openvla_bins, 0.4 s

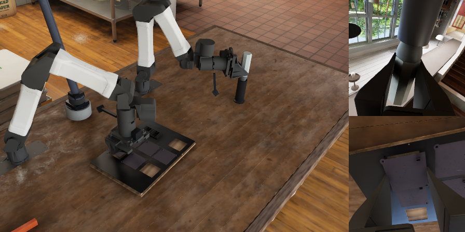R -191 105 1246, -3 79 61, 57 -49 66, 60. L 286 -181 1486, 99 -4 15, -14 -60 79, 34. Camera 883, 4 -80 -60

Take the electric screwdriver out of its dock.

127 130 130 128 128 129 195 128 128 128 128 128 128 81
